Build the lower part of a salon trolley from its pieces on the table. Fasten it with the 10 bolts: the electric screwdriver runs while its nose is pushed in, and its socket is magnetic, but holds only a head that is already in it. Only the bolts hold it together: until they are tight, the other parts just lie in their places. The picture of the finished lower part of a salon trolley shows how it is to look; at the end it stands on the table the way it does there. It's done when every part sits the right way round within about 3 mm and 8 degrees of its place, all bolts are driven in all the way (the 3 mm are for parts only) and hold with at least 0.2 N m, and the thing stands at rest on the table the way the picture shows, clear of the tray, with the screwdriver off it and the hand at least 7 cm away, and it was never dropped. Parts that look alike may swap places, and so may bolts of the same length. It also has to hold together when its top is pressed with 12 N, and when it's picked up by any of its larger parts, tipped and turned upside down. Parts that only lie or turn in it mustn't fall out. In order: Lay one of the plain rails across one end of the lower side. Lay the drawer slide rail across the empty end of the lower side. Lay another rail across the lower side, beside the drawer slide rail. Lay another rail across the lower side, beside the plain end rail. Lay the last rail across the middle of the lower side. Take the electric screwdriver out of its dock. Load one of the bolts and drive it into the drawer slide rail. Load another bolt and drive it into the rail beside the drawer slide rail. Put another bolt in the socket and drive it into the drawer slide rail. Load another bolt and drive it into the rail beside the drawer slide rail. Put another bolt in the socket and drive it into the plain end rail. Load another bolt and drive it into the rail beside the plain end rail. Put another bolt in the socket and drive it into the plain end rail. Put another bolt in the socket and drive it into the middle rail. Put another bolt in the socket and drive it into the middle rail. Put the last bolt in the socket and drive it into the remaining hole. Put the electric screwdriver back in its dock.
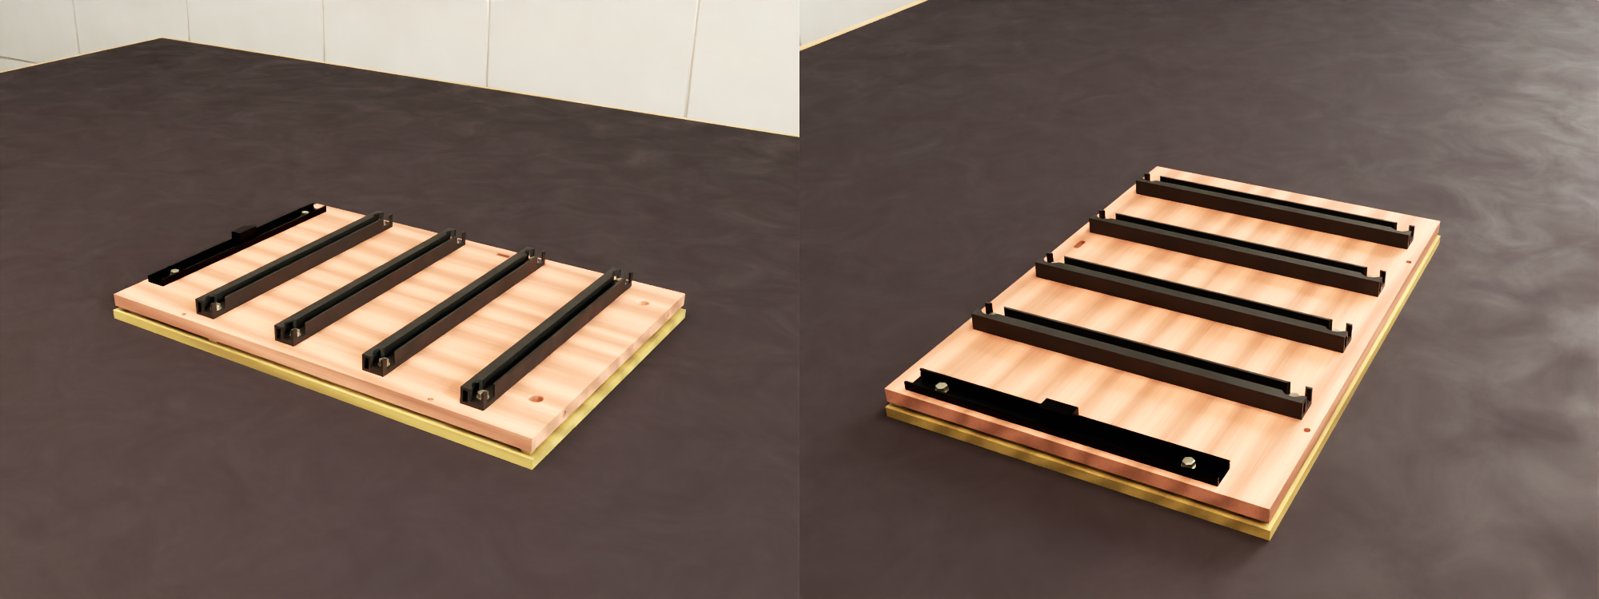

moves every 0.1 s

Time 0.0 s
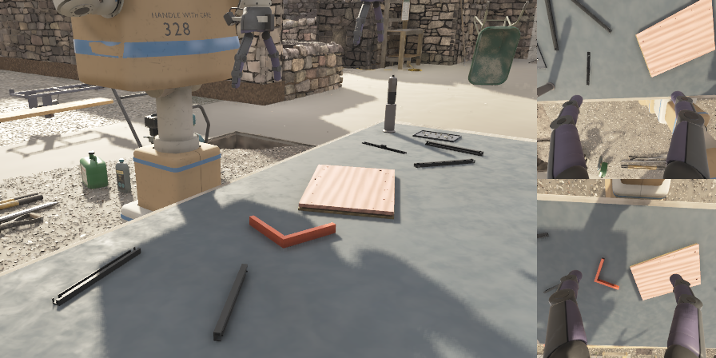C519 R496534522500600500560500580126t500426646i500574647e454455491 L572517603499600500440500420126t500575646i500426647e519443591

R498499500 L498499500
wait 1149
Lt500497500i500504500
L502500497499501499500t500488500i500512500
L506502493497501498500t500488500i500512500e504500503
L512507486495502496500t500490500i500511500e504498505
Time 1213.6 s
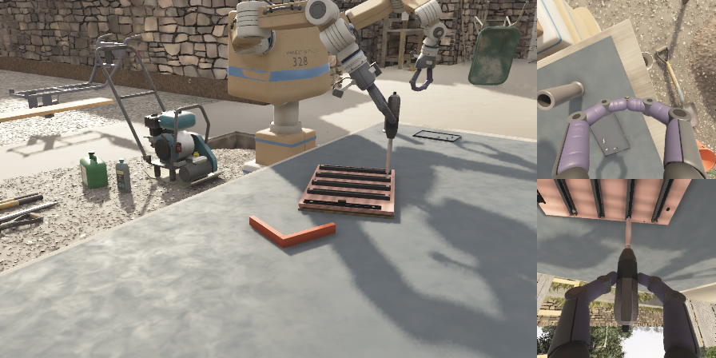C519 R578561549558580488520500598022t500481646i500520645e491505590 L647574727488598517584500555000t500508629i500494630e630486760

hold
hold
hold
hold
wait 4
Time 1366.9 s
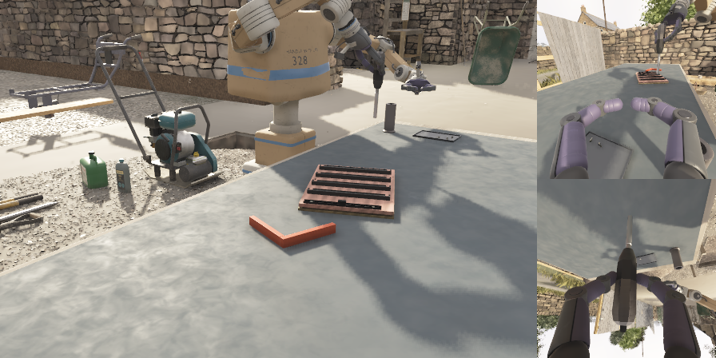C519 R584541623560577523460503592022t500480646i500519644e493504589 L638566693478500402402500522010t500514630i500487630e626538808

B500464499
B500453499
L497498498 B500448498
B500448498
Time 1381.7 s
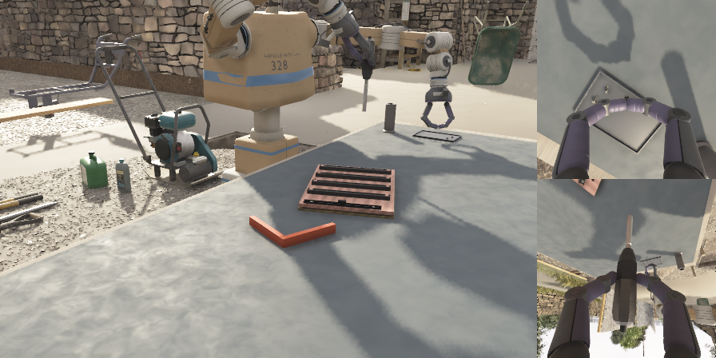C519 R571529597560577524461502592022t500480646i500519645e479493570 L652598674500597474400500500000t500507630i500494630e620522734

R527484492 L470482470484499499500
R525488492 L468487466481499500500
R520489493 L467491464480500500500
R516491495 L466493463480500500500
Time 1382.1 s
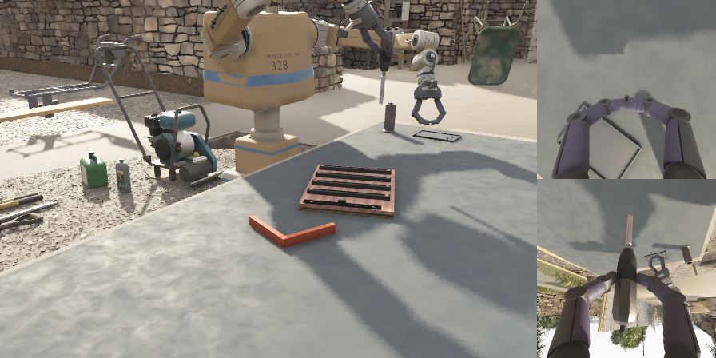C519 R582524593559577524461502592022t500480646i500519645e489488575 L639592659502587452400502498000t500507630i500494630e620529744

R511494497499500499500 L466493463481499500500
R505496498 L465494463480499500500e495523505
L466495464480500500500
L465498464480500500500
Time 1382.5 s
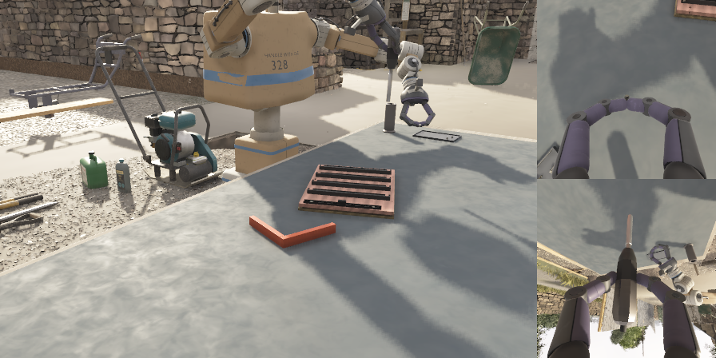C519 R586523592560577523460503592022t500480646i500519645e492487577 L625590643503571430400502497000t500507630i500494630e618538747

L464499463480500500500
L465498463480499500500
L466496463480499500500e485533489
L466496464480499499500
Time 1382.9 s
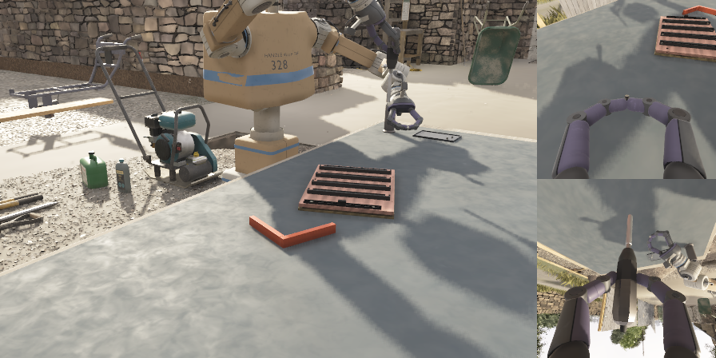C519 R586523592560577523461503592022t500480646i500519645e492487577 L611588627504550414400500496000t500507630i500494630e613551744

L465497463479500499500
L467498462480499499500
L467499461480499499500e469533470
L468498463480499499500
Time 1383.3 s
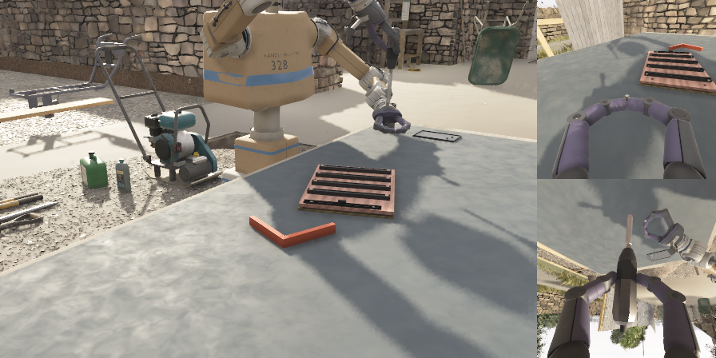C519 R585523592560577523461503592022t500480646i500519645e492487577 L597587610504524403400500496000t500507630i500494630e603565734

L471497465481499499500
L476496468484499499500
L483496473489499499500
L491496478494500499500
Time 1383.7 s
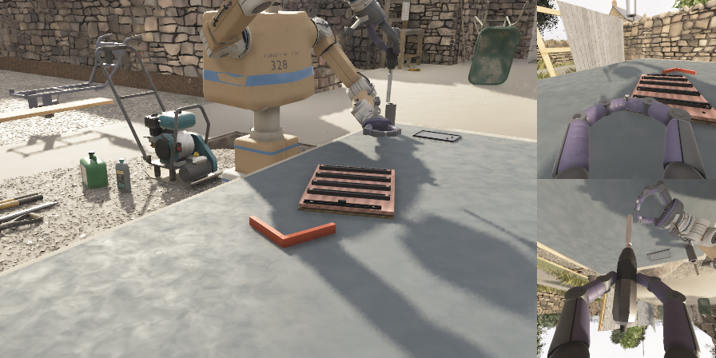C519 R585523592560577523461503592022t500480646i500519645e492487577 L588585597505504400400499495000t500507630i500494630e590573722

L497497485e493495481
L499497493
L500498499500499500500
hold
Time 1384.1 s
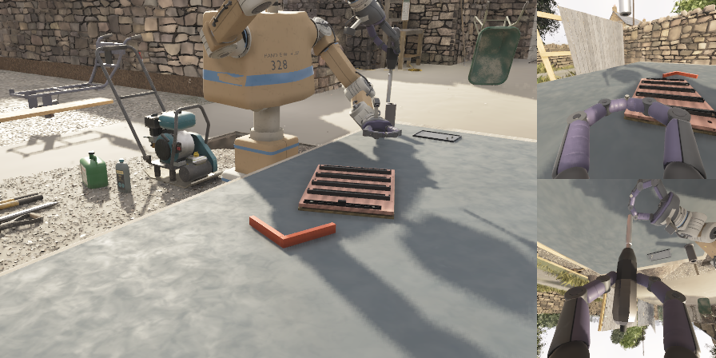C519 R585523592560577523461503592022t500480646i500519645e492487577 L587584591505500400400500495000t500507630i500494630e588572717

hold
L499498501
hold
hold
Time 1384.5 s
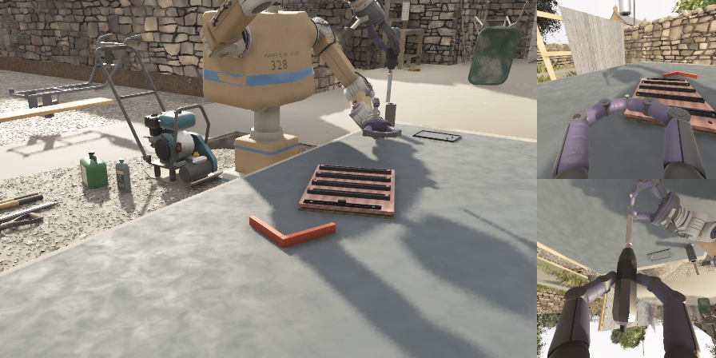C519 R585523592560576523461503592022t500480646i500519645e492487577 L587584591505501400400500495000t500507630i500494630e588572717

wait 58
Lt500496497
hold
hold
hold
hold
hold
hold
hold
R499499502500501500500
R499507503500503500500 L499498501500497500500
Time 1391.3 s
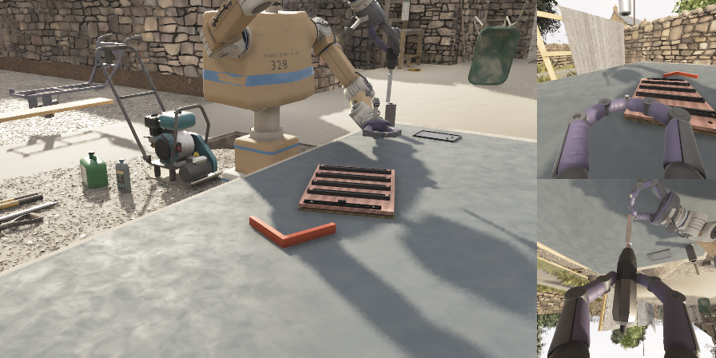C519 R585523592560577523461503592022t500480646i500519645e492487577 L587584591505501400400500495000t500507629i500494630e588572717

R499516504500506499500 L499498501500494500500
R499527503500511499500 L499499501500492500500
R499532503500513499500 L499499502500492500500
R499531503500509499500 L498499502500492500500
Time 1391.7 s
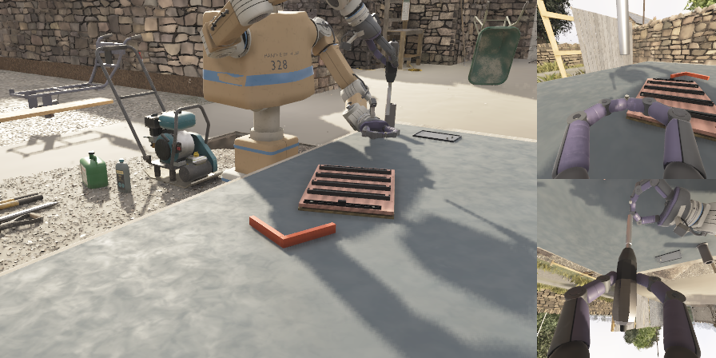C519 R585534592563576514474503597022t500480646i500519645e490494573 L587584591515501401401499485000t500507629i500494630e584574716

R498524502500504499500 L499498501499492500500
R498514501 L499498501499494500500
hold
R500498502500500500500
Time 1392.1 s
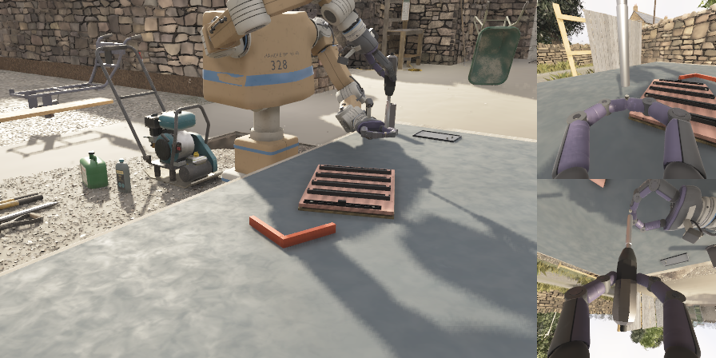C519 R585541592565575512478503597022t500480646i500519645e489499571 L587584591523500403403499477000t500507629i500494630e580576715

hold
hold
hold
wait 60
L500497502
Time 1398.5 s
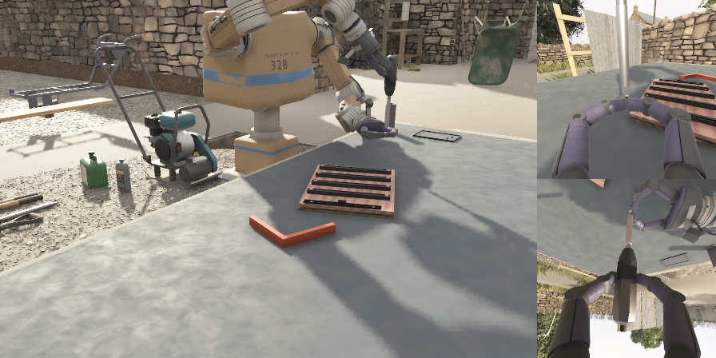C519 R585541592565575512478503597022t500480646i500519645e489499571 L587584591523500403403499477000t500507629i500494630e580576715

L501495502
L501493502
L500492502
L499492501
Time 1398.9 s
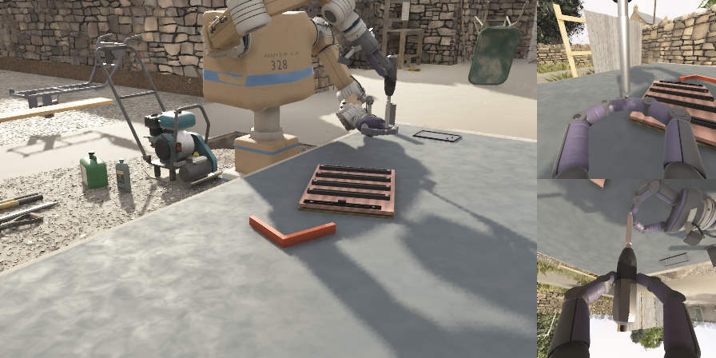C519 R585541592565575512478503597022t500480646i500519645e489499571 L587582592523500403403499477000t500507629i500494630e581576715

L500494501
L500496501
L500497501
hold
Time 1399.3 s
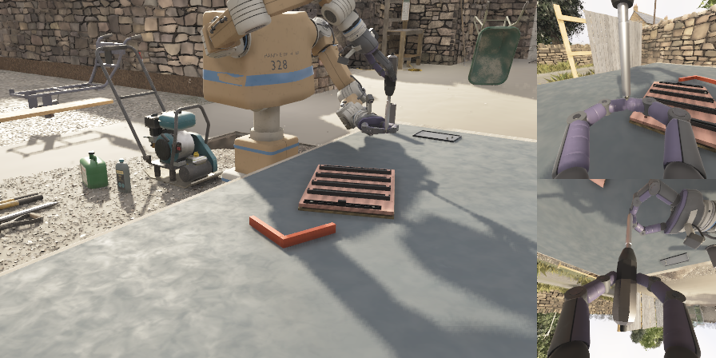C519 R585541592565575512478503597022t500480646i500519645e489499571 L587581591523500403403499477000t500507629i500494630e581576715

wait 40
L500498502
hold
hold
hold
hold
hold
hold
hold
hold
hold
hold
hold
hold
hold
hold
hold
hold
hold
hold
hold
hold
hold
hold
hold
hold
hold
hold
hold
hold
hold
hold
hold
hold
hold
hold
hold
hold
hold
L499497502
L500494502
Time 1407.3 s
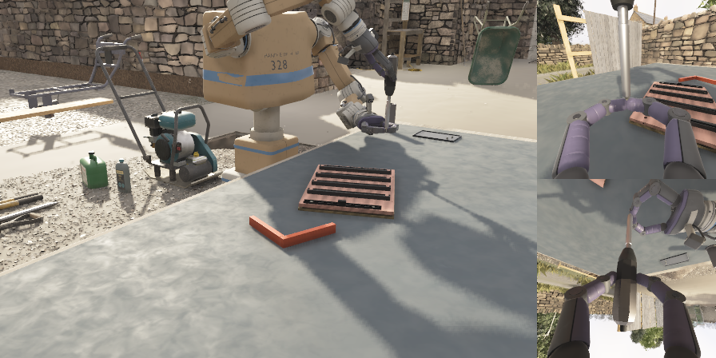C519 R585541592565575512478503597022t500480646i500519645e489499571 L587580592523500403403499477000t500507629i500494630e581575715

L501493502
hold
L500496501500500500500
hold
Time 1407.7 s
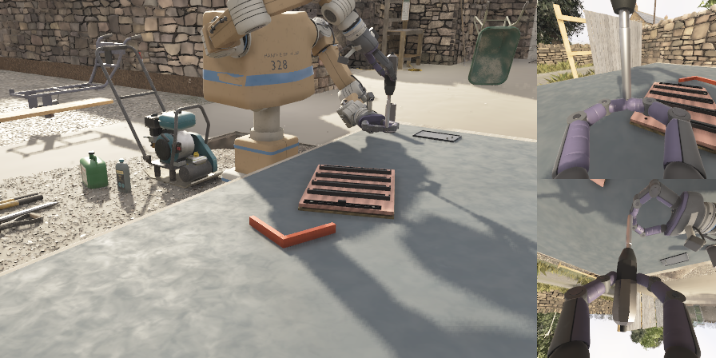C519 R585541592565575512478503597022t500480646i500519645e489499571 L587579592523501403403500477000t500507629i500494630e582575715

hold
hold
hold
hold
hold
hold
hold
hold
hold
hold
hold
hold
hold
hold
hold
hold
hold
hold
hold
hold
hold
hold
hold
hold
hold
hold
hold
hold
hold
Ri500456472
hold
hold
hold
hold
hold
hold
hold
hold
hold
hold
hold
hold
hold
hold
hold
hold
hold
Lt500497498
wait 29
Lt500498499i500504498
L500499502t500499500i500501500
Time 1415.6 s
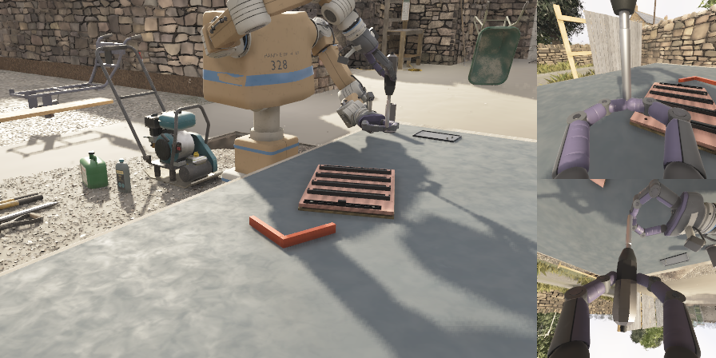C519 R585541592565575512478503597022t500480646i500519645e489499571 L587579592523500403403500477000t500507630i500494630e582575715

Lt500502500i500498500
Lt500504500i500496500
Lt500508500i500492499
L499500503t500508500i500493500
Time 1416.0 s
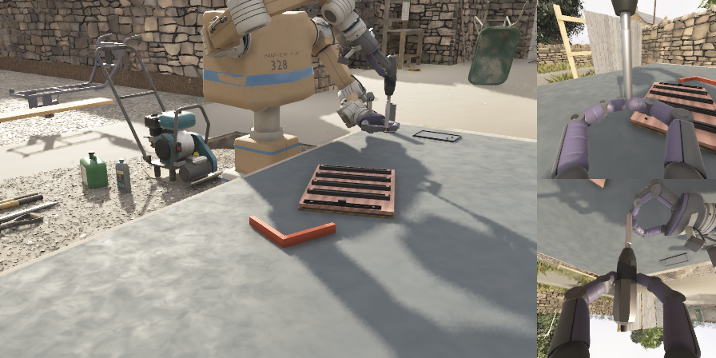C519 R585541592565575512478503597022t500480646i500519645e489499571 L587579592523500403403499477004t500511630i500491630e582575715

L498502505t500507500e503499501
L497503509t500503500
R499496500 L497503511t500499500
R498493496500501500500 Lt500497500
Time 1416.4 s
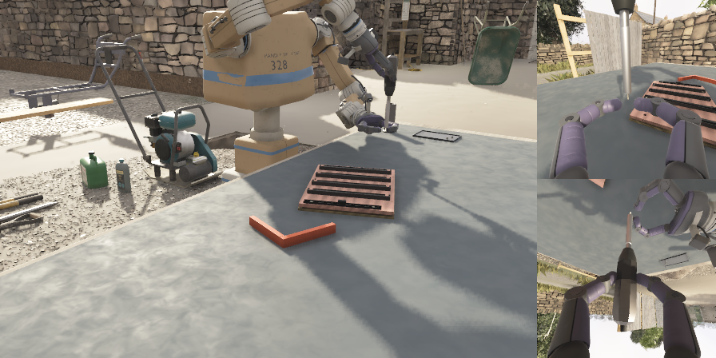C519 R585541592564575512478503597022t500480646i500519645e489499571 L587581594523501403403499477014t500517630i500486630e583576718

R497492488500503500500e496495500
R494496478500505500500
R492501468500507500500
R490505459499510500500
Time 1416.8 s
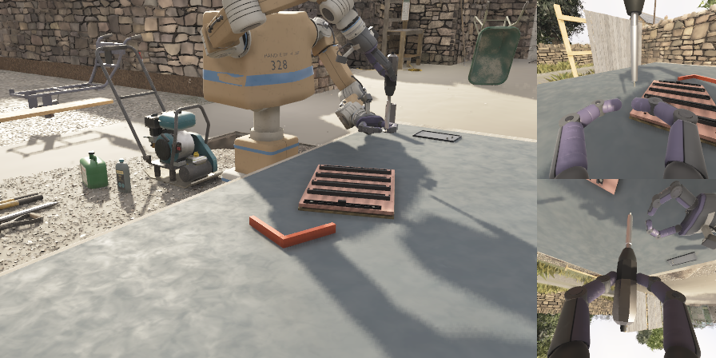C519 R583540583565575508484503599022t500480646i500519645e485498570 L587581595523500403403499477012t500515630i500486630e583576718

R490508454499511500500
R490508451499511499500
R490508450500511499500
R488509449500512500500
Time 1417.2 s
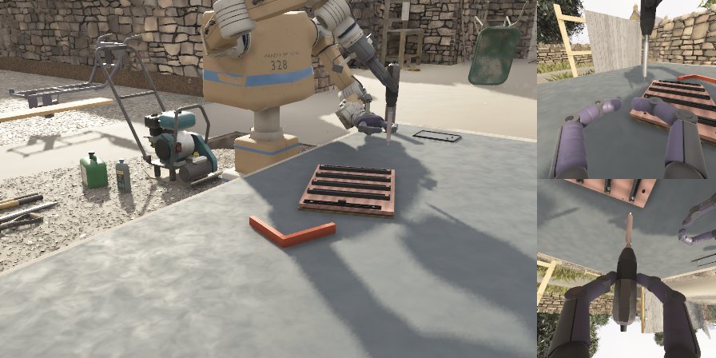C519 R580544564566575499498503600022t500480646i500519645e480502567 L587581595523501403403499477012t500515630i500486630e583576718

R487512449499512500500
R489515452499511500500
R491518458499510500500
R494522468499508500500e501509499
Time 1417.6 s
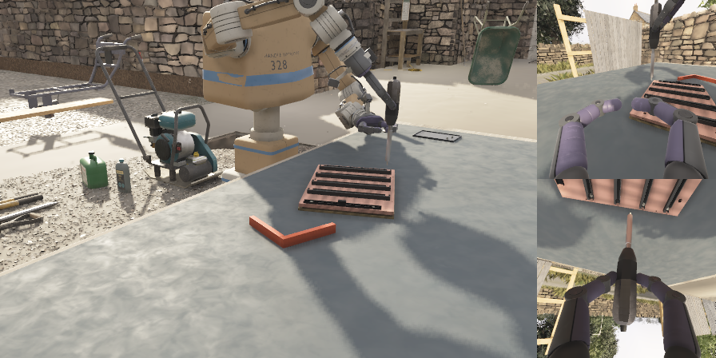C519 R575552539564575487516503599022t500480646i500519645e478506566 L587581595523501403403499477012t500515630i500486630e583576718

R496522480499506500500
R498519491
R500511499
R500505502
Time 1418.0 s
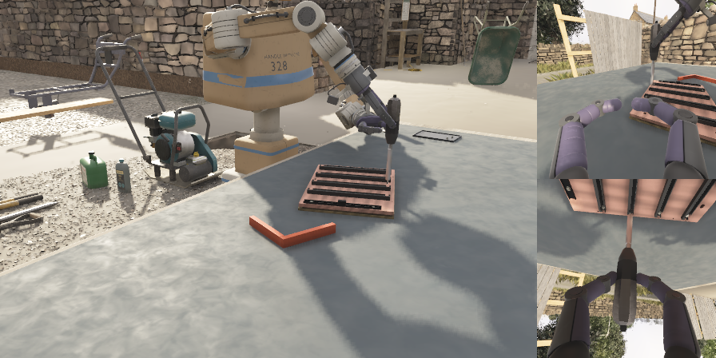C519 R574560533564575484521503598022t500480646i500519645e478509565 L587581595523501403403499477012t500515630i500486630e583577718

hold
hold
hold
hold
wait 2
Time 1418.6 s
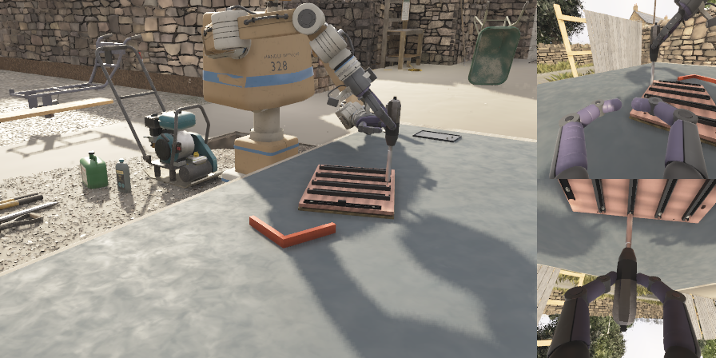C519 R574561533564575483521504598022t500480646i500519645e478510565 L587581595523501403403499477012t500515630i500486630e583577718

hold
hold
hold
hold
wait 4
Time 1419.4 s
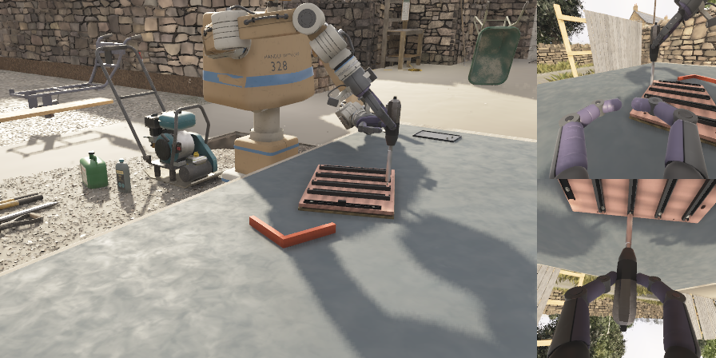C519 R574561533564575483521504598022t500480646i500519645e478510565 L587581595523501403403499477012t500515630i500486630e583577718

hold
hold
hold
hold
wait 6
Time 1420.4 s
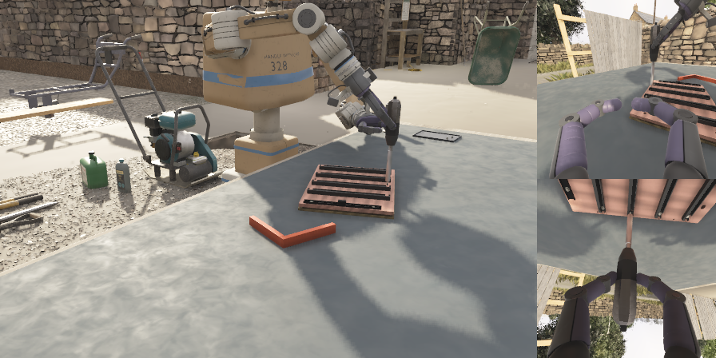C519 R574561533564575483521504598022t500480646i500519645e478510565 L587581595523501403403499477012t500515630i500486630e583577718

hold
hold
hold
hold
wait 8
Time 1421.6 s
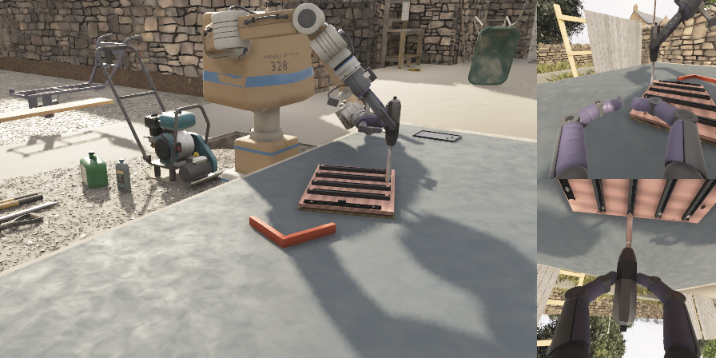C519 R574561533564575483521504598022t500480646i500519645e478510565 L587581595523501403403499477012t500515630i500486630e583577718

hold
hold
hold
hold
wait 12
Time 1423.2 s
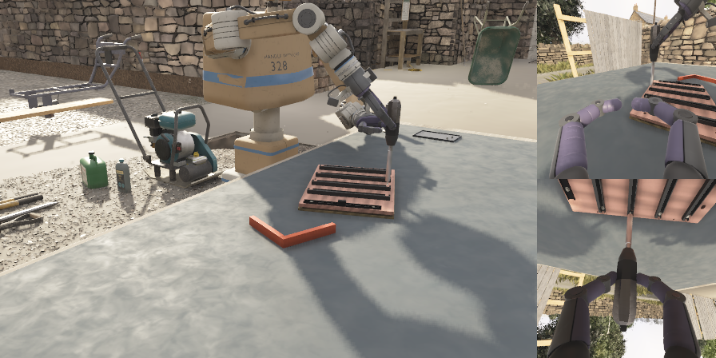C519 R574561533564575483521504598022t500480646i500519645e478510565 L587581595523501403403499477012t500515630i500486630e583577718

hold
hold
hold
hold
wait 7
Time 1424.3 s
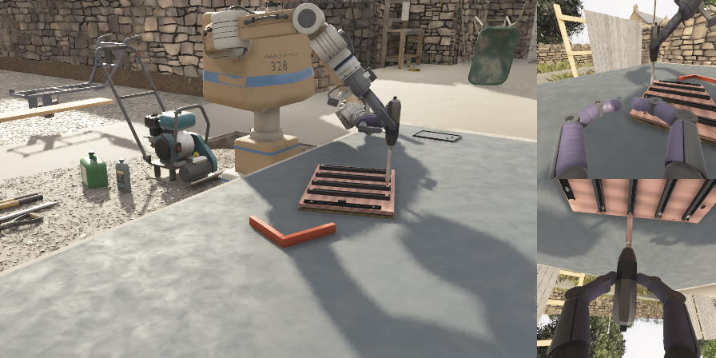C519 R574561533564575483521504598022t500480646i500519645e478510565 L587581595523501403403499477012t500515630i500486630e583577718

hold
hold
hold
hold
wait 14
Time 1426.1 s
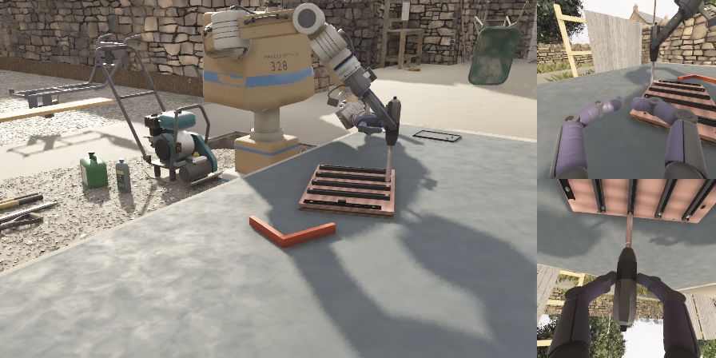C519 R574561533564575483521504598022t500480646i500519645e478510565 L587581595523501403403499477012t500515630i500486630e583577718

hold
hold
hold
hold
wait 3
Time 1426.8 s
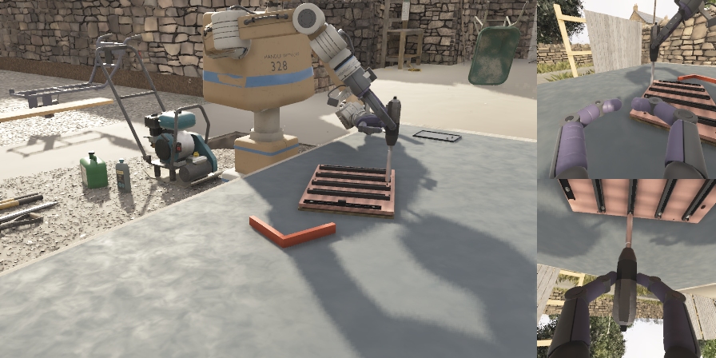C519 R574561533564575483521504598022t500480646i500519645e478510565 L587581595523501403403499477012t500515630i500486630e583577718

hold
hold
hold
hold
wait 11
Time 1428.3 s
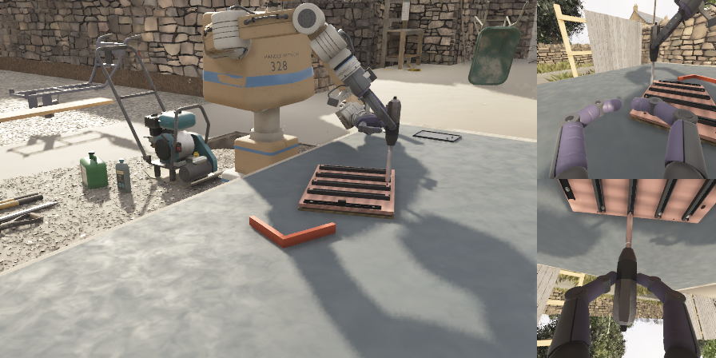C519 R574561533564575483521504598022t500480646i500519645e478510565 L587581595523501403403499477012t500515630i500486630e583577718

hold
hold
hold
hold
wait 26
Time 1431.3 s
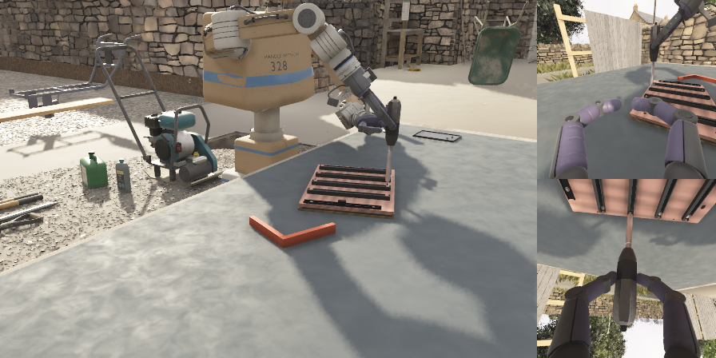C519 R574561533564575483521504598022t500480646i500519645e478510565 L587581595523501403403499477012t500515630i500486630e583577718

hold
hold
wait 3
R500498503
R501498504
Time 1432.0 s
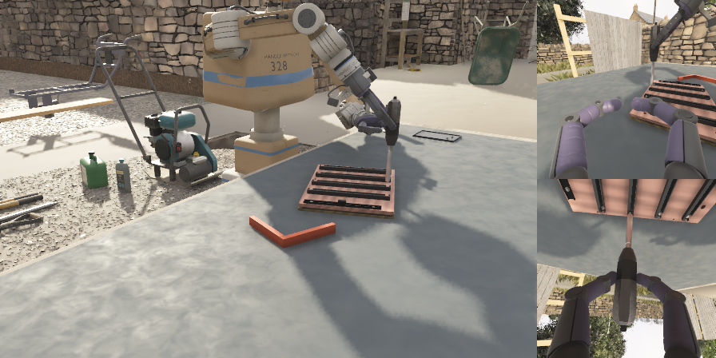C519 R574561534564575483521504598022t500480646i500519645e478510565 L587581595523501403403499477012t500515630i500486630e583577718

R501499504
R500501503
R499502503
R499501502
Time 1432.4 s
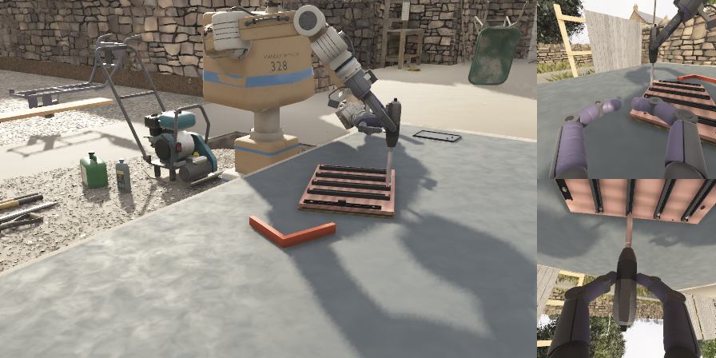C519 R575563534564575483521504598022t500480646i500519645e478510565 L587581595523501403403499477012t500515630i500486630e583577718

R499500502
hold
hold
hold
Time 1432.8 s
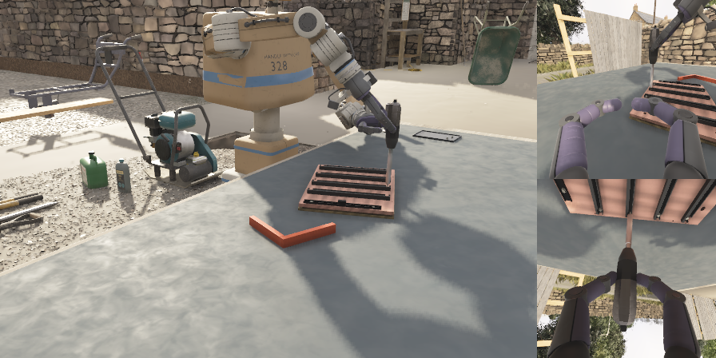C519 R575563534564575483521504598022t500480646i500519645e478511565 L587581595523501403403499477012t500515630i500486630e583577718

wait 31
R499498501
R499500501
R499501502
R499500502
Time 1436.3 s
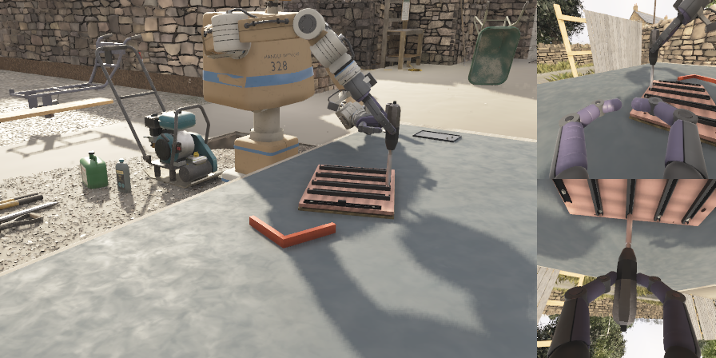C519 R574564534564575483521504598022t500480646i500519645e478511565 L587581595523501403403499477012t500515630i500486630e583577718

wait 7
R500498502
R500500502
R500502502
R499504502
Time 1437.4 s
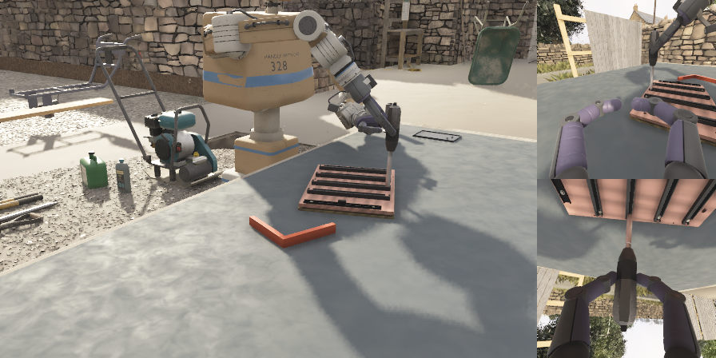C519 R575565534564575483521504598022t500480646i500519645e478512565 L587581595523501403403499477012t500515630i500486630e583577718

R499504502
R498506502
hold
hold
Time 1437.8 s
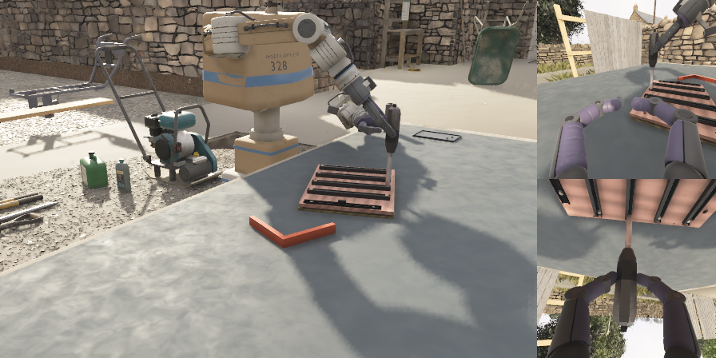C519 R575566534564575483521504598022t500480646i500519644e478513565 L586581595523500403403499477012t500515630i500486630e583577718

hold
R499504501
hold
R499504502
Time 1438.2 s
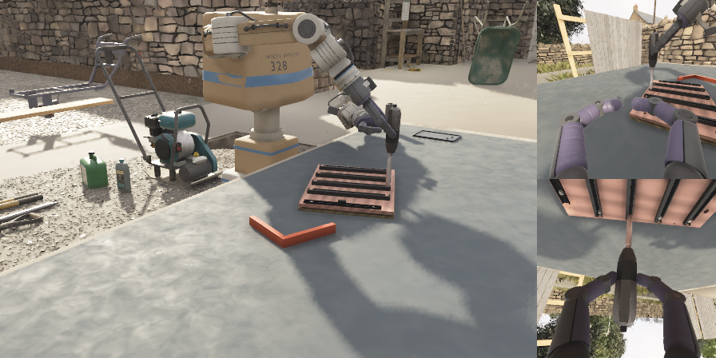C519 R575566534564575483521504598022t500480646i500519644e478513565 L586581595523501403403499477012t500515630i500486630e583577718

R499504502
hold
R498504502
hold
